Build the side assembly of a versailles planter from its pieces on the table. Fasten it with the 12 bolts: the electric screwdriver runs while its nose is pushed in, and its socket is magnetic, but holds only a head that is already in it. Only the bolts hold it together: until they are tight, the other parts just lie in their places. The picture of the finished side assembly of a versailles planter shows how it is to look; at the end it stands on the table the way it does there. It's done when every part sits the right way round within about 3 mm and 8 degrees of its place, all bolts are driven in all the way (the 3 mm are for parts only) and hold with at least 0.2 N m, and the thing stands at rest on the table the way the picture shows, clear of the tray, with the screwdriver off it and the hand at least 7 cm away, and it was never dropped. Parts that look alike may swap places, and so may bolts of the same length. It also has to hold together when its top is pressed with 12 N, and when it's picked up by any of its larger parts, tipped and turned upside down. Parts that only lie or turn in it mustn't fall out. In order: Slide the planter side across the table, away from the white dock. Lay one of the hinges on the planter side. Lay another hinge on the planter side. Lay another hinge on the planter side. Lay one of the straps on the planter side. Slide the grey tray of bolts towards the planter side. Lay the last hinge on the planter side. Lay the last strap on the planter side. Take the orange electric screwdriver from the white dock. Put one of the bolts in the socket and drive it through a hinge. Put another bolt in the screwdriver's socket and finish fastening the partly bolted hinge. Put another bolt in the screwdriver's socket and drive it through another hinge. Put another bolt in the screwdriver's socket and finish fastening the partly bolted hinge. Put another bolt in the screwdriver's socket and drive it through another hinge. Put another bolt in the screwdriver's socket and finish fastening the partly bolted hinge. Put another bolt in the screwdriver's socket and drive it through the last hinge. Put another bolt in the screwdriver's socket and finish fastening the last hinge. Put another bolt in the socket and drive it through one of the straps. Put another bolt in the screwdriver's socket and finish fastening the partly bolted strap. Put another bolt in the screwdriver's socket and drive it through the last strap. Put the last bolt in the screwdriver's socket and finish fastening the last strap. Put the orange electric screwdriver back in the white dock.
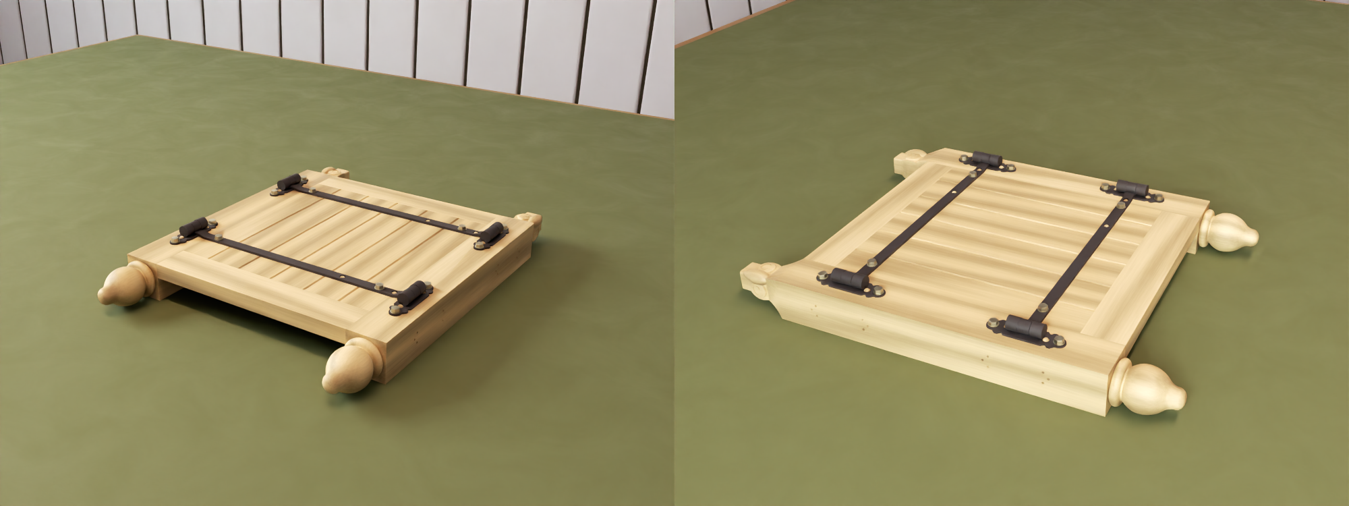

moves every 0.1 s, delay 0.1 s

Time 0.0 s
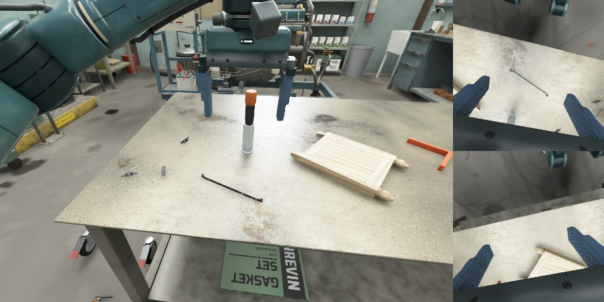C534 R601534299500600502401500512110e619498227 L506538333500600501401499512110e440514313 E507535

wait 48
R500499500 L500499500
R500495500 L500495500
R500488500e500488500 L500488500e500488500
R500482500e501480500 L500482500e499480501
R500476500e502474500 L500476500e499474501
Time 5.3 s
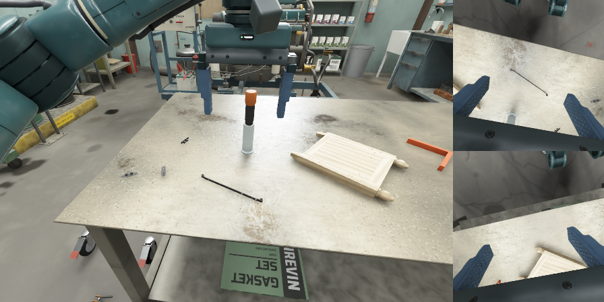C534 R601533299500600502401500512110e618497227 L506537333499600501401499512110e440513313 E507535

R500473500e502472500 L500473500e499472501
R500469500e501467500 L500469500e500468501
R500466500e502464500 L500466500e499466502
R500466500e505462500 L500466500e499465504
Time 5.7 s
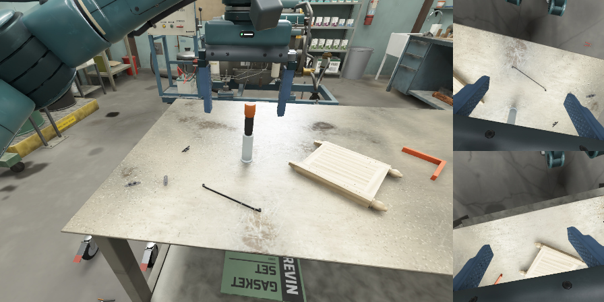C534 R601532299500600502401499512110e618496227 L506535333500600501401500512110e440511312 E507535

R500467500e507461500 L500466500e498464505
R500469500e509462500 L500469500e497466507
R500473500e511464500 L500473500e497469509
R500478500e513468500 L501478500e496474510
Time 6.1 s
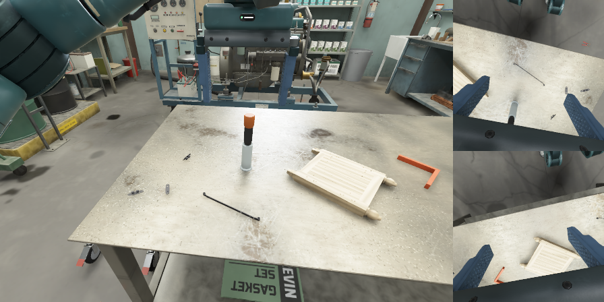C534 R601527299500600502401500512110e616493227 L506531333500600501401500512110e441508311 E507535

R500484500e513473500 L501484500e496480511
R500491500e513480500 L500490500e496487511
R500497500e511488500 Le496494509
hold
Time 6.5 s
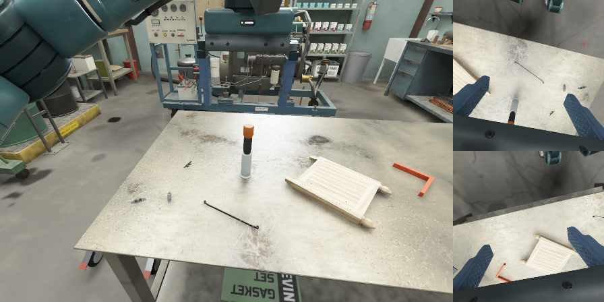C534 R601530299500600502401500512110e617495227 L506533333500600501401500512110e441510312 E507535

hold
hold
hold
R500499500
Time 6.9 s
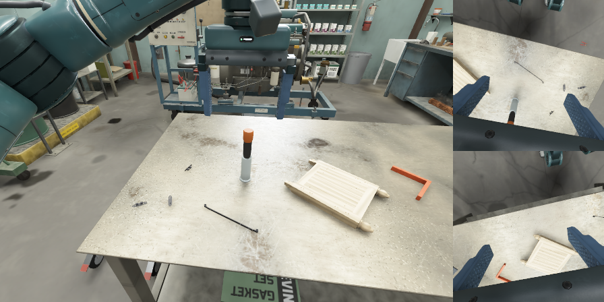C534 R601533299500600502401500512110e619497227 L506537333500600501401500512110e440513313 E507535

hold
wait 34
E493501
E472504
E439508
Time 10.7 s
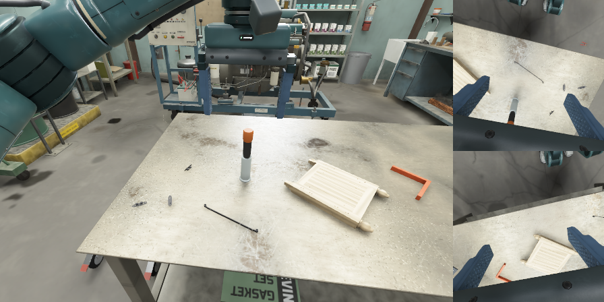C534 R600533299500600502401500511110e618497228 L506537333500600501401499512110e440513313 E506535

E406513
E381517
E372518
E381517
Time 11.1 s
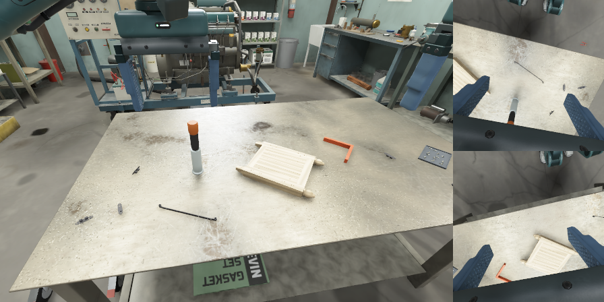C537 R572532329499600501402500479110e612496267 L471536330499600501402499479110e416512290 E487537

E406513
E441508
hold
hold
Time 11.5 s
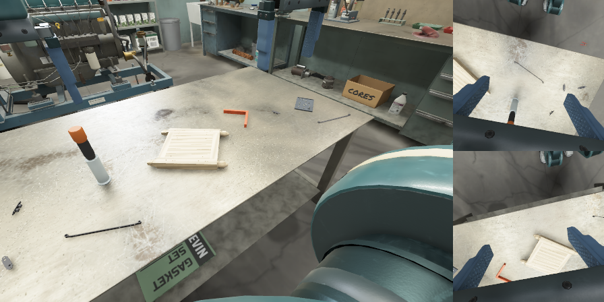C541 R522531352499600501421500439110e585495313 L431535310499600500421499439110e398511249 E462541

hold
hold
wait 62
R502500502500502500500
R505501505500505501500
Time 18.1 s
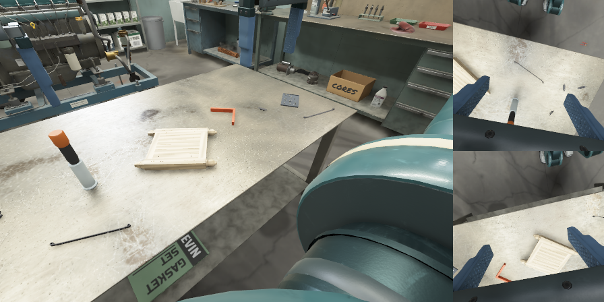C541 R517531353499600501423500436110e582495317 L428534307499600500423499436110e397511245 E460541

R510503510500510503500
R516506514500515505500
R521509519499520506500
R525513522498525507500e518518500
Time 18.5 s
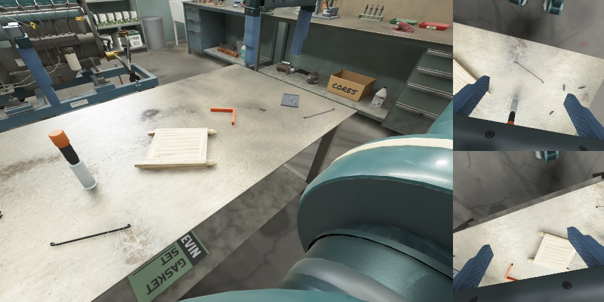C541 R521532357495600501415496447110e585498317 L428534307499600500423500436110e397511245 E460541

R527518524497529507500
R528524525496532507500
R528532526493534507500
R526539526491535508500 L500500501
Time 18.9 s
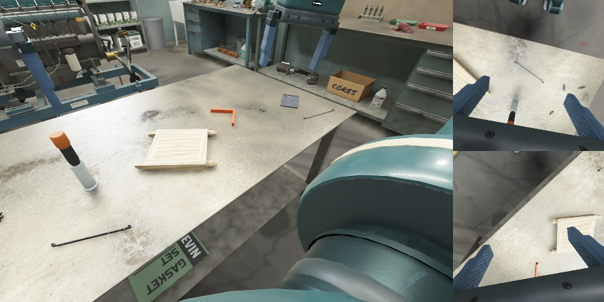C541 R533541368484599501402485486110e593510317 L428536307499600500423500436110e396511245 E460541

R520546524490535507500
R512552523488535505500e503542509
R503557521486534503500e497543513
R492561518485533501500
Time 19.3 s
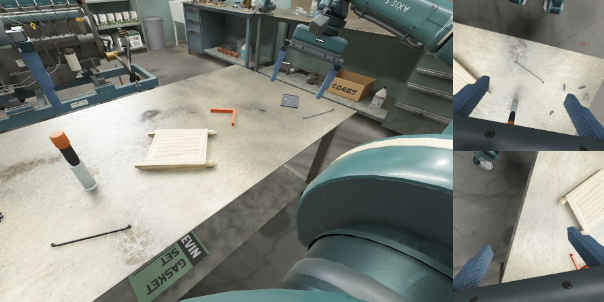C541 R541556377474597498409476533110e597528320 L427535307499600500423500436110e397511245 E460541

R480561515485530500500e484543518
R471560511485528497500e478536519
R462553510487525495500e471530521
R455548507489522493500e465529522
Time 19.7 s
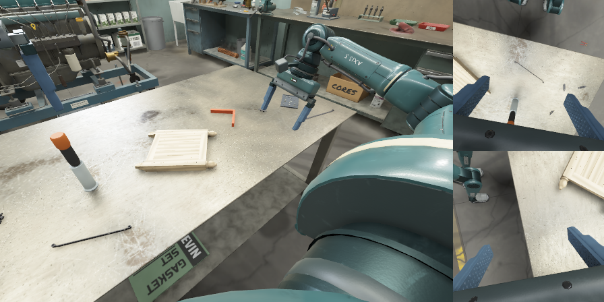C541 R535586385469594488439491579110e590547328 L427536307499600500423499436110e396511245 E460541

R451542505492520491500e462521522
R449534504495518489500e460515521
R449525504498516489500e458509520
R452518504500514489500e458503517
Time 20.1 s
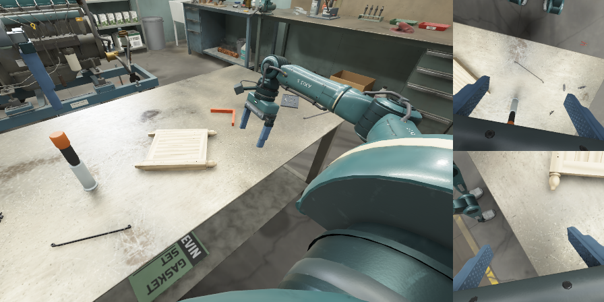C541 R515604388477596483466509594110e574556337 L427536307499600500423499436110e397511245 E460541

R456512504503512489500e461499514
R460506504505511490500e464496512
R465502504506509491500
R471499505507508492500e472492507
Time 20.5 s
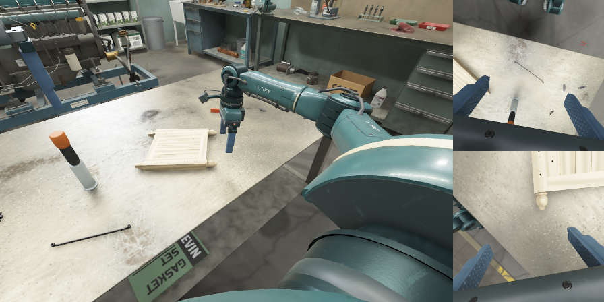C541 R496610390490599488485510598110e557557344 L428535307499600500423499436110e397511245 E460541

R477497505507507494500
R482496505506505496500e483491504
R487497503504503497500
R493498502503502498500
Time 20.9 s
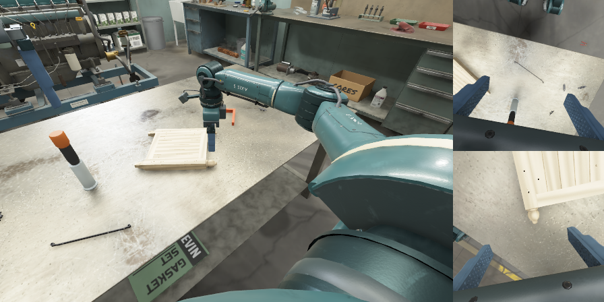C541 R486608392499600498496502600110e546553346 L428535307499600500423499436110e397511246 E460541

R498499501
hold
hold
hold
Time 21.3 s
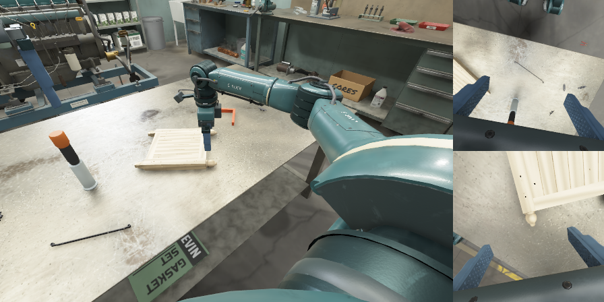C541 R484608392501600501498499600110e544552347 L428535307499600500423499436110e397511246 E460541

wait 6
R500502500500500500491
R500507500
R500514500500500500471
R500522500
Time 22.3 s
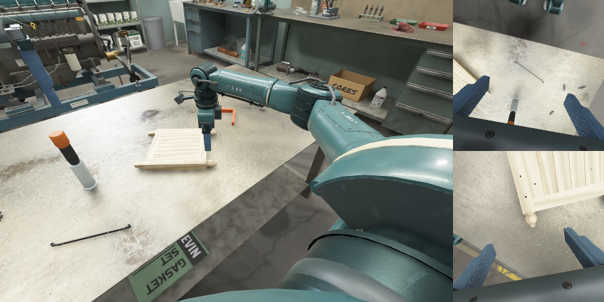C541 R484610392501600500498500600097e544553347 L428535307499600500423499436110e397511246 E460541

R500527500500500500468
R500529499
R500527500
R500521500
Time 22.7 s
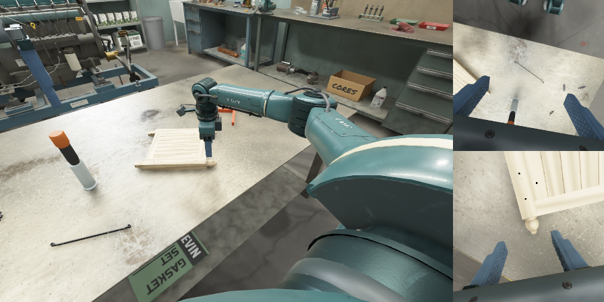C541 R484621392501600500498500600061e543557346 L428535307499600500423499436110e397511245 E460541

R500513500
hold
R500501500
hold
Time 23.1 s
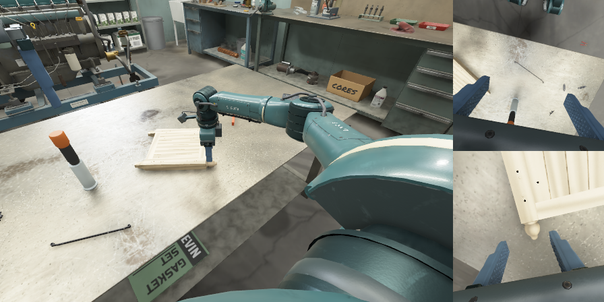C541 R484626392501600500498500600060e542559345 L428535307499600500423499436110e397511245 E460541

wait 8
R500502500499500500495
R500508501
R500514503500500500492
R500520505
R500522504
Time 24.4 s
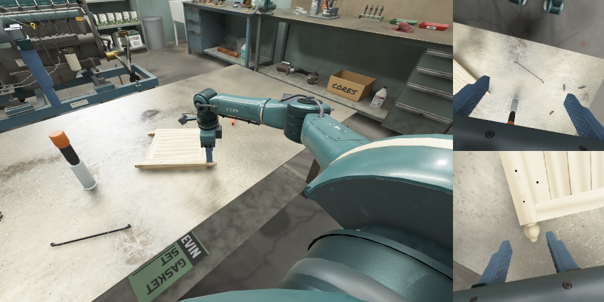C541 R484628393501600500498500600051e541561345 L428535307499600500423499436110e397511246 E460541

R500521503500499500500
R500519501
R500516500
R500512500
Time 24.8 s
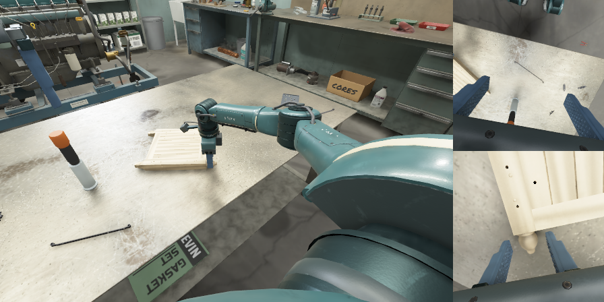C541 R484638394501600500497500600050e537564344 L428535307499600500423499436110e397511245 E460541

R500507500
hold
hold
R500500500500500500460
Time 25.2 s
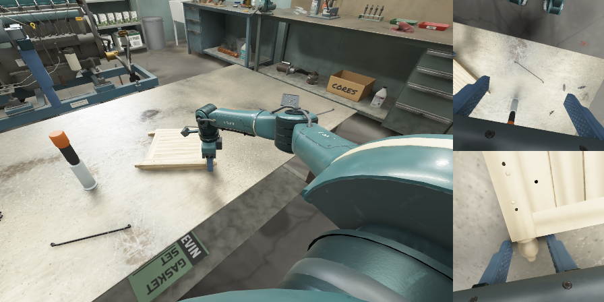C541 R484641394501600500497500600050e536566343 L428535307499600500423499436110e397511245 E460541

R500500500500500500460
R500500500500500500460
R500500500500500500464
hold
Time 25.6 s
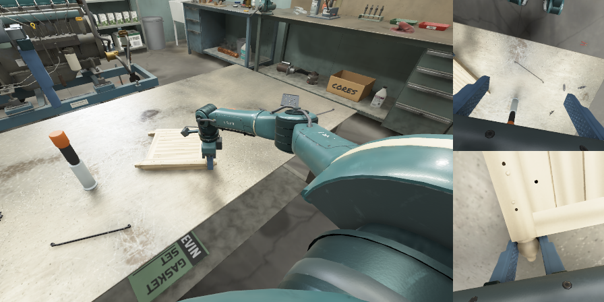C541 R484641394501600500497500600029e536566343 L428535307499600500423499436110e397511246 E460541

hold
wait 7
R504500499
R511499496
R521499491500499500500
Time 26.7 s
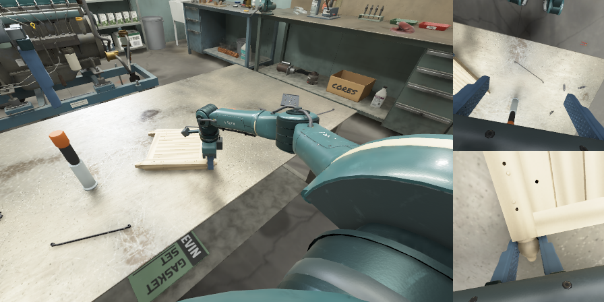C541 R485641394501600500497500600029e537566343 L428535307499600500423499436110e397511245 E460541

R529500488500498500500
R534500486500497500500
R535499484500497500500
R536499484500497500500
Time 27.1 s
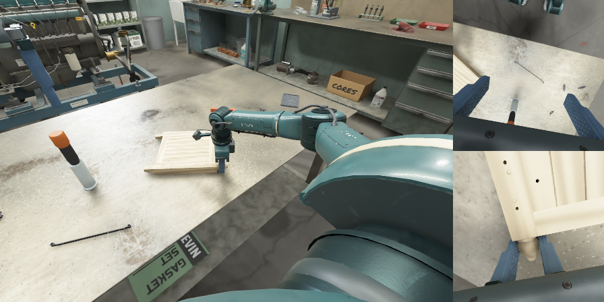C541 R496641389500600500494500600030e550565343 L428535307499600500423500436110e397511245 E460541

R536499484
R535500485500498500500
R535500486500498499500
R532500487500498499500
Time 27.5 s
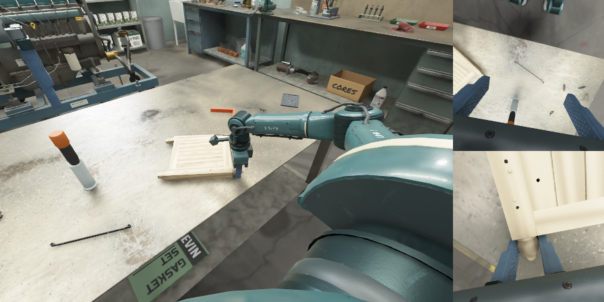C541 R511641382500600500491500600029e566561339 L428535307499600500423500436110e397511245 E460541

R525500489
R517500492500499500500
hold
R503500499
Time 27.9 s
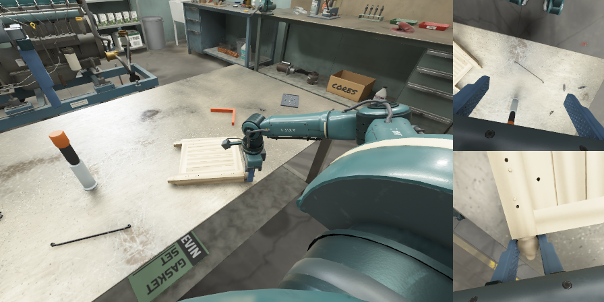C541 R520641379500600500489500599029e575558336 L428535307499600500423499436110e397511245 E460541

hold
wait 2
R501500500500500499517
hold
hold
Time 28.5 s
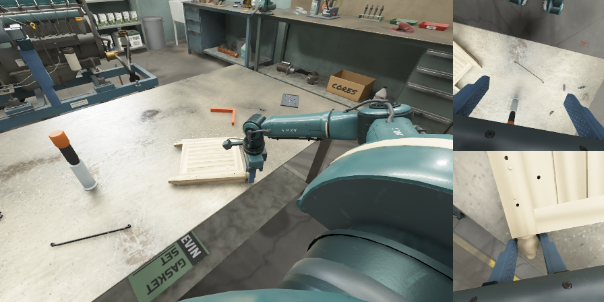C541 R520641378501600500489500599039e576558336 L428535307499600500423499436110e397511246 E460541

hold
hold
hold
R500497500500500500503
R500491500
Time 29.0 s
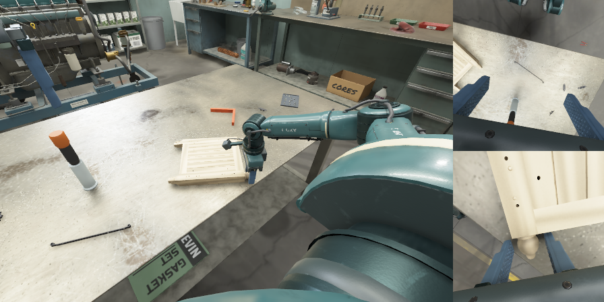C541 R520641378501600500489500599046e576558336 L428535307499600500423499436110e397511246 E460541

R500484500500500500507
R500478500
R500478500500500500503
R500483499
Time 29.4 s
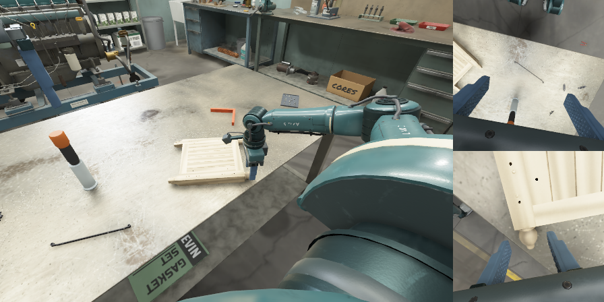C541 R520634379501600500489500599057e577556336 L428535307499600500423499436110e397511245 E460541

R500490499
hold
R500499501
hold
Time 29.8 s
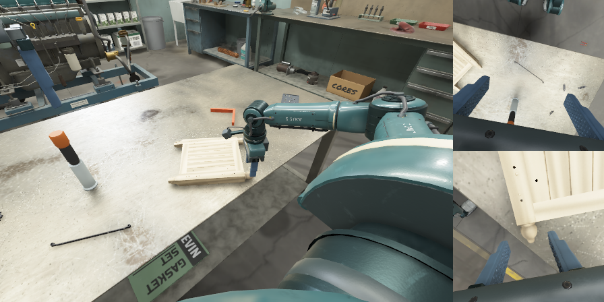C541 R520630378501600500489500599057e579554335 L428535307499600500423499436110e397511246 E460541

R500500500
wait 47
R498498498
R495495493
R490491486
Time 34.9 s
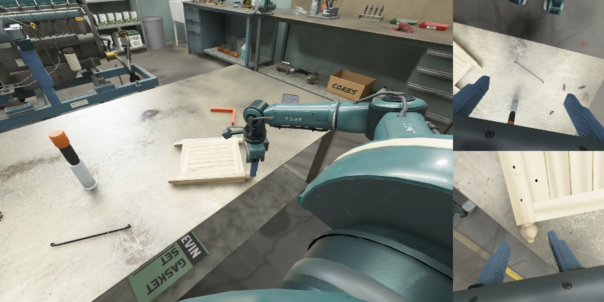C541 R520630378501600500489500599057e578554335 L428535307499600500423499436110e397511245 E460541

R485486478
R482483473
R482482472
R484485476
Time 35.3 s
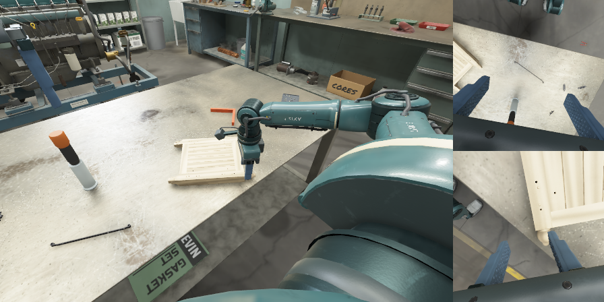C541 R514624370501600500489500599057e579553335 L428535307499600500423499436110e397511246 E460541

R487489482e497496502
R492493489
hold
R499500499
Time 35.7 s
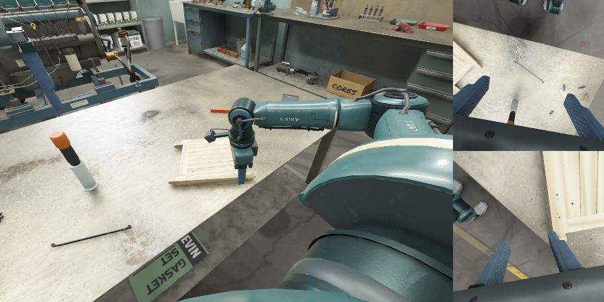C541 R509620362501600501489500599057e578552336 L428536307499600500423499436110e397511245 E460541

hold
hold
hold
B501501505
B504503518
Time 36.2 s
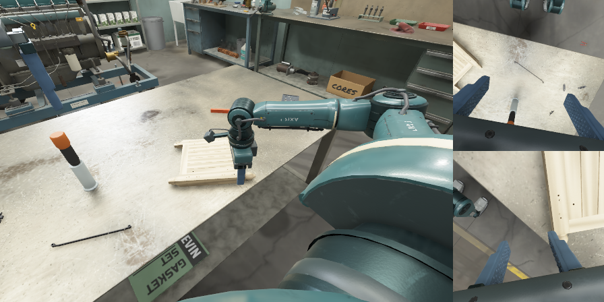C541 R508620361501600500489500599057e578552336 L428536307499600500423499436110e397511246 E460541

B508505535
B512508550
B515510561
B516511567
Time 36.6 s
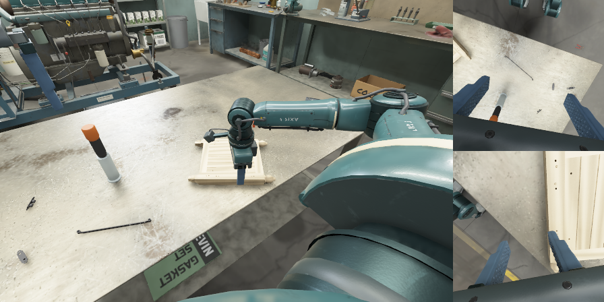C541 R508620361501600500489500599057e581552334 L427536307499600500423499436110e398511247 E460541

B516511567
B514510561
B511508549
B508505535
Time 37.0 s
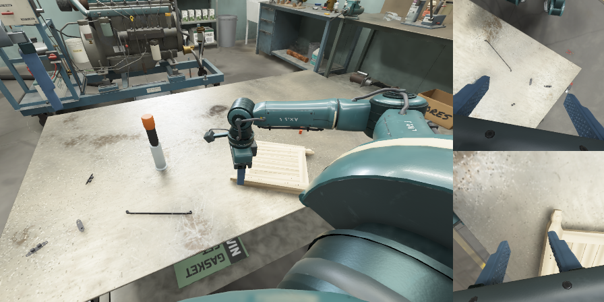C541 R508620361501600500489500599057e581552334 L428536307499600500423500436110e398511247 E460541

B504503518
B502501510
B505501518
B510502536
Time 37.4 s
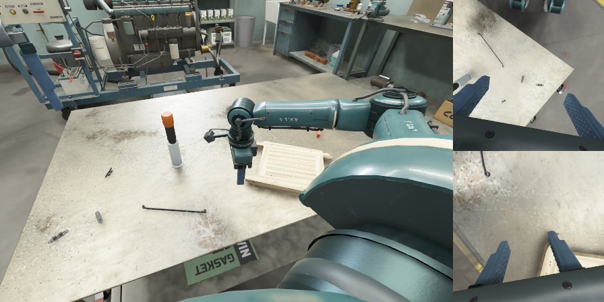C541 R508620361501600500489500599057e578552336 L428536307499600500423500436110e396511246 E460541

B515504553
B518505563
B519505567
B518504565
